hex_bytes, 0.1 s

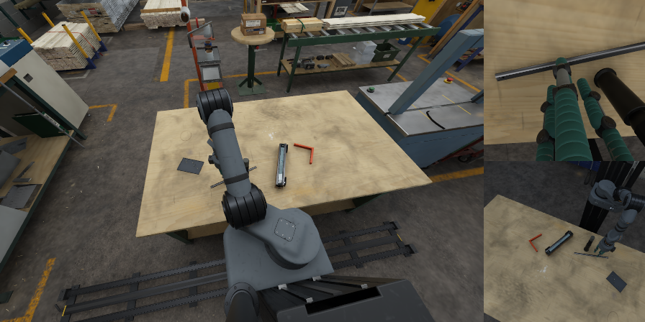R -82 813 456, 6 100 3, 49 -6 87, 37. Base. Camera 880, 0 83 56, 100 0 0

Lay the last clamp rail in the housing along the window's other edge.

7E382984084582F845B60800800800
